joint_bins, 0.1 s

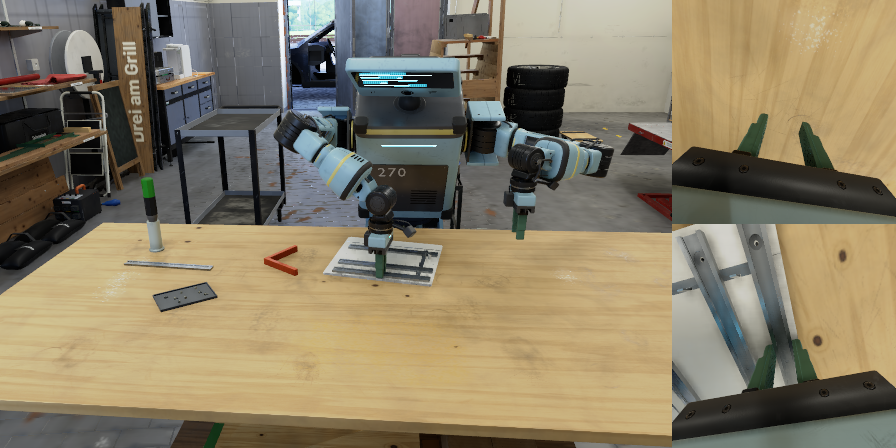R joints 137 16 -127 99 -77 56 -5, 495 -78 22, 0 0 -100, 98 -19 0, 24. L joints 105 64 -69 123 88 -99 -33, 432 299 123, 0 0 -100, 100 0 0, 44. Torso joints 349. Base. Camera 1878 -57 681, -93 -10 -35, -10 100 -2

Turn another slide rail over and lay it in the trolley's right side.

128 128 128 128 128 128 128 24 128 128 128 128 128 128 128 103 128 128 128 128
